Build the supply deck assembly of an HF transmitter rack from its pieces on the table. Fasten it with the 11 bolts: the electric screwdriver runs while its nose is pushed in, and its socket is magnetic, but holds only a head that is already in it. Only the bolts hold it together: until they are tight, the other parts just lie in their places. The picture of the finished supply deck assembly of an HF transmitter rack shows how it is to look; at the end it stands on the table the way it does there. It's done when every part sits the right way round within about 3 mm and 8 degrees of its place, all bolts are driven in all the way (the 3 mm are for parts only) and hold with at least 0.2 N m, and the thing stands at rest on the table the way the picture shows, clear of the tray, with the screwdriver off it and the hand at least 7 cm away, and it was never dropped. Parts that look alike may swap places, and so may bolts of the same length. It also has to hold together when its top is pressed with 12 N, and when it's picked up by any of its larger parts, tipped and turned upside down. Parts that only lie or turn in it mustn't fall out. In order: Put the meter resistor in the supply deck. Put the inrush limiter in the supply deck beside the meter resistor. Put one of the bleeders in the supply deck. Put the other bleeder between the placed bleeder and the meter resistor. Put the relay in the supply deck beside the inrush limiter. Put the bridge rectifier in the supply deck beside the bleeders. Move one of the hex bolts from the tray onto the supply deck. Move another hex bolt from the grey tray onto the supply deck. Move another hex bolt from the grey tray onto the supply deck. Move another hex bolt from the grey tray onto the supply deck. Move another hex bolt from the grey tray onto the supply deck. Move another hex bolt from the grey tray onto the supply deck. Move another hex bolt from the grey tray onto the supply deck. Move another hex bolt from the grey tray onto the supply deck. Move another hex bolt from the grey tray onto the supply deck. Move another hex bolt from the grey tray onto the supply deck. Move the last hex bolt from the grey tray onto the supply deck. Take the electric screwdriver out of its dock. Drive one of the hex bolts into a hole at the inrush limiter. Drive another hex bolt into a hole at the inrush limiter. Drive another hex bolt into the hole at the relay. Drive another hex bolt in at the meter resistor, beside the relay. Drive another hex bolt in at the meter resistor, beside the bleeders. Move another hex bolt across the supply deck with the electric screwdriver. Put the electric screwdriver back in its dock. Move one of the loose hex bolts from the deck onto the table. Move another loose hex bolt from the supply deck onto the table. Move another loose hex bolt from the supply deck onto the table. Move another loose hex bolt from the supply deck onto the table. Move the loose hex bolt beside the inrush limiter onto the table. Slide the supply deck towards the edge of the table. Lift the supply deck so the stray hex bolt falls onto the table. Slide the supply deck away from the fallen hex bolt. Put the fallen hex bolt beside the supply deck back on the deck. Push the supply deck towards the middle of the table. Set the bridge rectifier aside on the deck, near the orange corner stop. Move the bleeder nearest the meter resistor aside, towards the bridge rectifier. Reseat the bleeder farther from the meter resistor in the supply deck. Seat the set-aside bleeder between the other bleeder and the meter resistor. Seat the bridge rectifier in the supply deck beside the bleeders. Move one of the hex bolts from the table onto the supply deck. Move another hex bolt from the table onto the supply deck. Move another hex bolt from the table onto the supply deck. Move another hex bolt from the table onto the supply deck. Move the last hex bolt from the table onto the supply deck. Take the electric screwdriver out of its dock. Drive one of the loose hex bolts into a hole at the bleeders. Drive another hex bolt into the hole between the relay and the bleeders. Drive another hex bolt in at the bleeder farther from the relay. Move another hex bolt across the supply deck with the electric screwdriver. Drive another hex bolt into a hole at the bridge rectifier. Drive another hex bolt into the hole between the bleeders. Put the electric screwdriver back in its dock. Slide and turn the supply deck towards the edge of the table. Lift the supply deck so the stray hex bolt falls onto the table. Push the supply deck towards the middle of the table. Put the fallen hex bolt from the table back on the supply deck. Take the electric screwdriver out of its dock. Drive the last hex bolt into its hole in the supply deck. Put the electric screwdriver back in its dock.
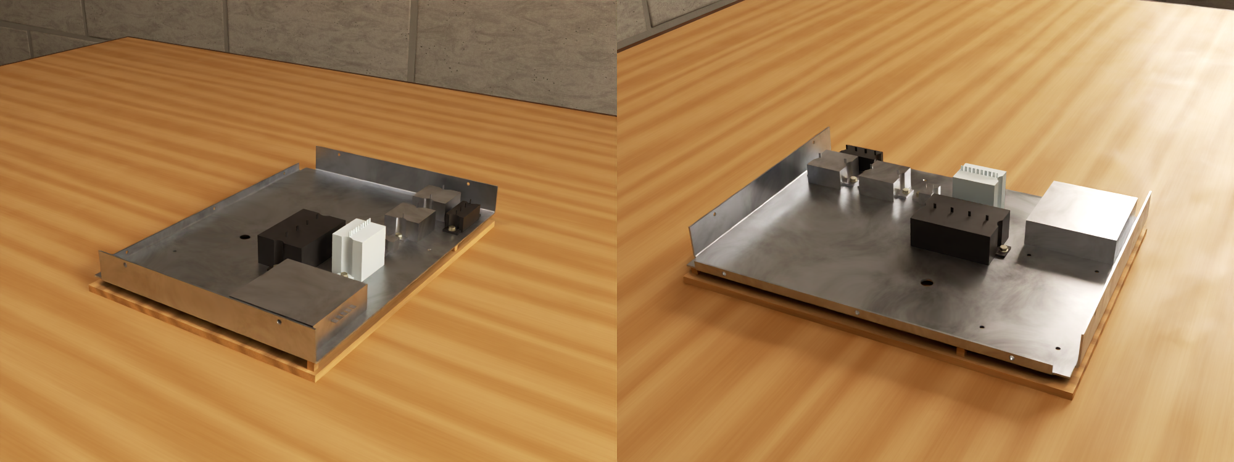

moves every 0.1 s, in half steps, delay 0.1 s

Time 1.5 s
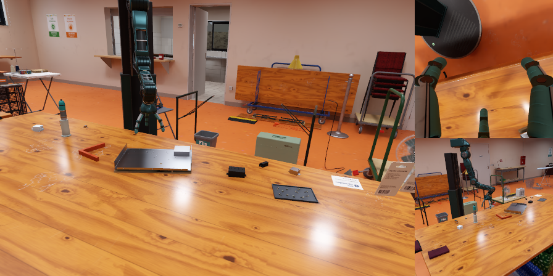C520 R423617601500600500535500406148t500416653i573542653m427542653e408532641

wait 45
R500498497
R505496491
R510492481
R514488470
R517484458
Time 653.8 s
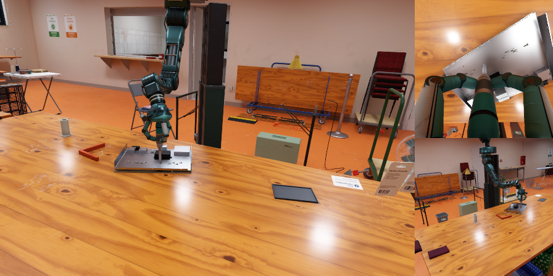C520 R457597498502600498447502585024t500479636i519511636m484509636e455546579

R500502503i482485485m514487488
Ri482485485m514487488
Rt500515488i482485484m514487487
Ri482485484m514487487
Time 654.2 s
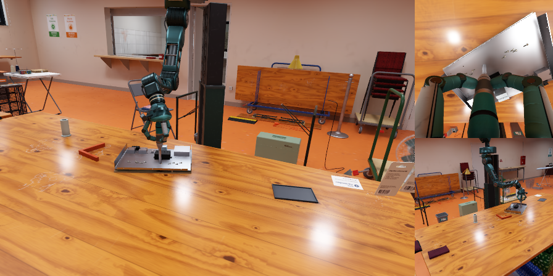C520 R457597499502600498447503585024t500479636i519511636m484509636e455546580

Ri482485485m514487488
R500502500t500516488i482485485m514487488
R500500500i482485485m514487488
R502498499i482485485m514487488
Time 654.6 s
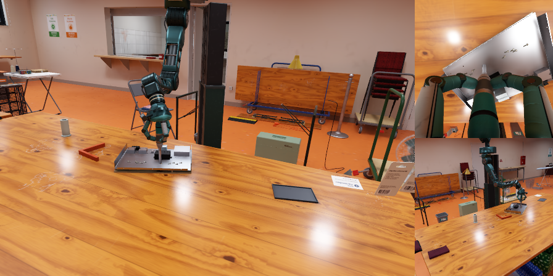C520 R457597499502600498447503585024t500479636i519511636m484509636e455546580

R503492497i482485484m514487488
R504482499i482485485m514487488
R507468502500500500500t500516487i482485484m514487487
R506462508i482485484m514487487
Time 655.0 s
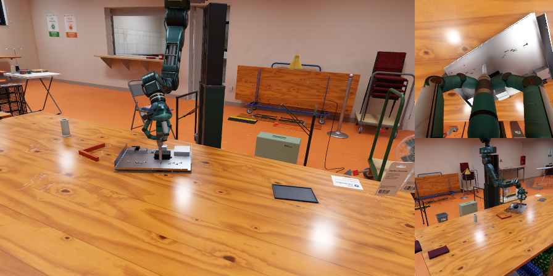C520 R458595498502600498447502585024t500479636i519511636m484509636e455546579

R514462520i482485485m514487488
R521466535i483485485m514487488
R530478548i483485485m514487488
R535490557i483485485m514487488
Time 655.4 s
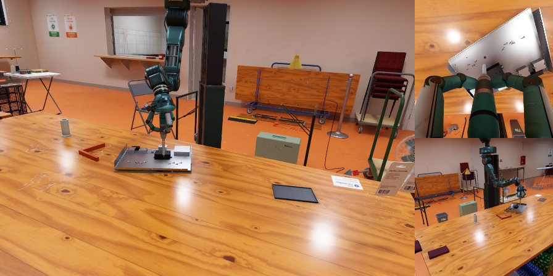C520 R461588504502600498447502585024t500479636i519511636m484509636e457548582

R532502554t500516488i483485485m514487488
R525508542i483485484m514487488
R515510524i483485485m514487488
R505510512i483485485m514487488
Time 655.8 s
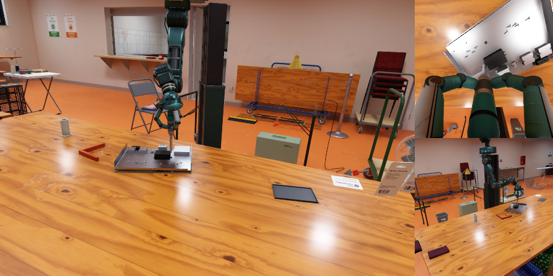C520 R467589514502600498447502585024t500479636i519511636m484509636e459552591

R501506504i483485484m514487488
Ri483485484m514487488
Ri483485484m514487488
Ri483485484m514487488
Ri483485484m514487488
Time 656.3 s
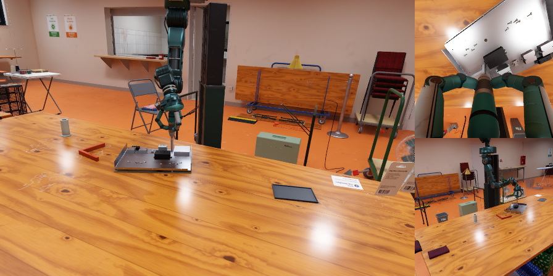C520 R468590515502600499447502585024t500479636i519511636m484509636e459552593

Ri483485484m514487488
Ri483485484m514487488
Ri483485484m514487488
Ri483485484m514487488
R500500500i483484484m514487488
R498504501i483484484m514487488
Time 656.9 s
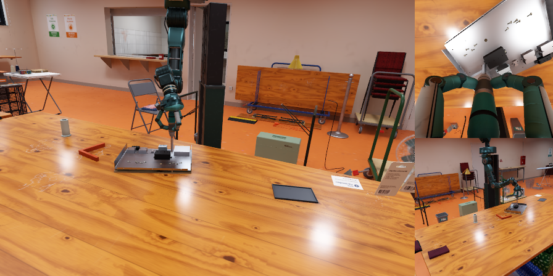C520 R468590515502600499447502585024t500479636i519511636m484509636e459552593

R498510501i483484484m514487488
R498516501i483484484m513487488
R498516501i483484484m513487488
R497512503i483484484m513487488
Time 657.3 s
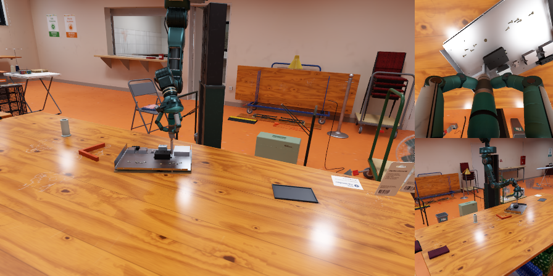C520 R467593515502600499447502585024t500479636i519511636m484509636e459553594

R498508501i483484484m513487488
R500506500i483484484m513487488
Ri483484484m513487488
Ri483484484m513487488
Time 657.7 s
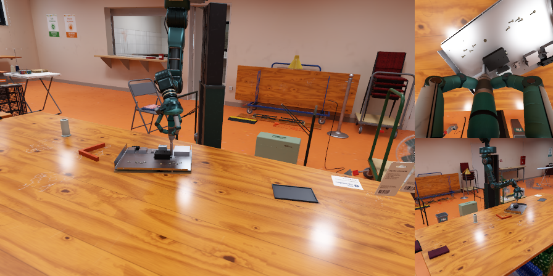C520 R467594515502600498447502585024t500479636i519511636m484509636e459553595

Ri483484484m513487488
Ri483484484m513487488
Ri483484484m513487488
Ri483484484m513487488
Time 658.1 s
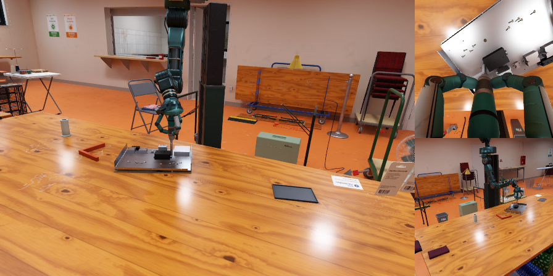C520 R467594515502600498447502585024t500479636i519511636m484509636e459553595

Ri483484484m513487488
R497500500i483484484m513487488
R497498500i483484484m513487488
R497498500t500515488i483484484m513487488
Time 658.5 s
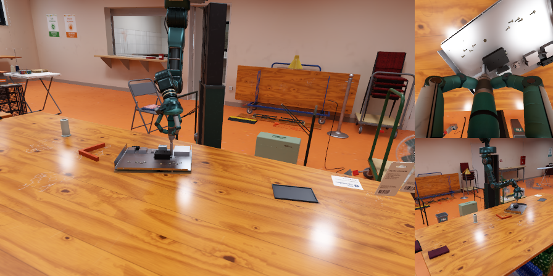C520 R467594515502600499447502585024t500479636i519511636m484509636e459553595

Rt500516488i483484484m513487488
R497500500i483484484m513487488
Ri483484484m513487488
R497498500i483484484m513487488
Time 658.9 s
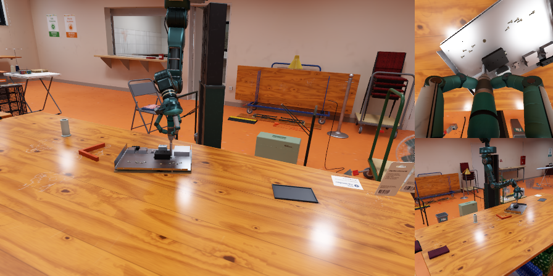C520 R467595515502600499447502585024t500479636i519511636m484509636e459553594

R497496500i483484484m513487488
R497498500i483484484m513487488
R497498500t500515488i483484484m513487488
R497500500i483484484m513487488
